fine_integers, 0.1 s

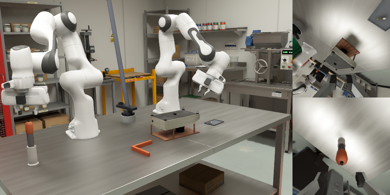R 258 -745 1006, 0 0 -100, 71 71 0, 55. L 421 271 974, -19 -58 -79, 83 33 -45, 18. Camera 1541 -1150 1297, -75 64 -19, 65 76 -3
25794,-74527,100626,12015,29019,-31,5521,42138,27141,97391,14541,24481,-9530,1765

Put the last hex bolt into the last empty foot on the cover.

25801,-74524,100634,12009,29023,-32,5521,42483,27978,97466,17443,22679,-7692,1765
